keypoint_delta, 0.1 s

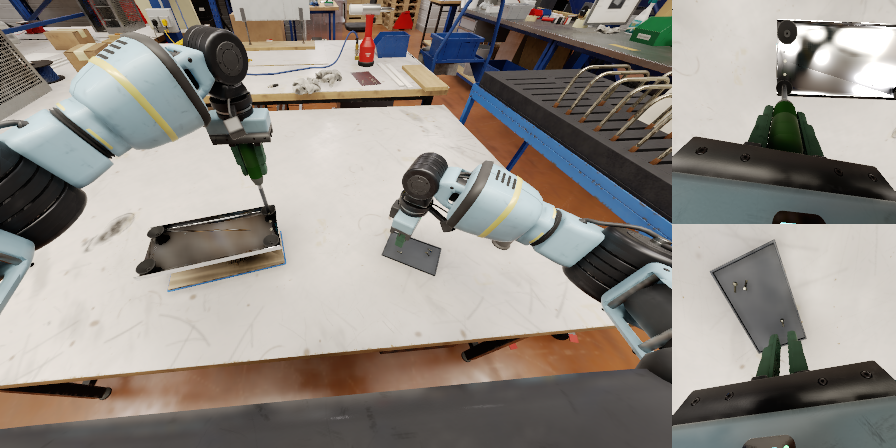R 173 478 356, 0 100 0, -56 0 -83, 12. L -184 301 424, 1 100 0, -100 1 -8, 31. Base. Camera 537, 0 76 65, 100 0 0

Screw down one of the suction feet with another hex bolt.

R500500500 L501500499529500501470500497 B500500500
